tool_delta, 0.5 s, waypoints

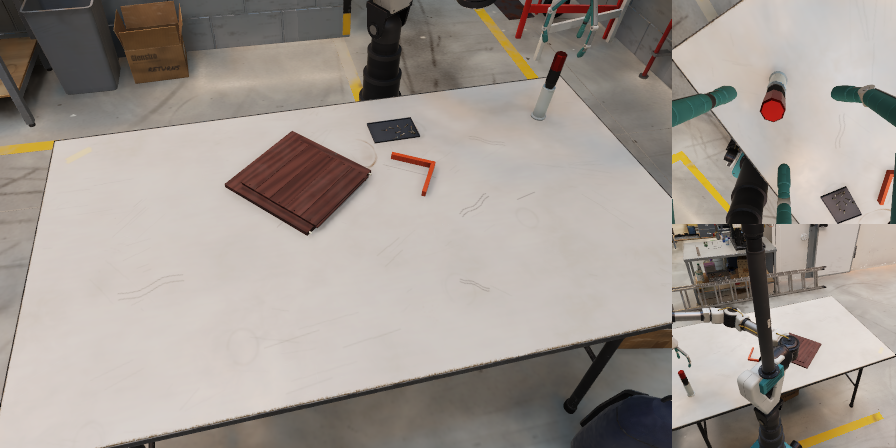R 672 751 1346, 0 100 0, -73 0 -69, 110, tips 0 -62 200, 53 31 200, -53 31 200. Base. Camera 1783, 1 76 66, 100 -1 0

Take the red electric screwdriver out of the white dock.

R491486626500501500499t500500500i500500500m500500500 B500500500
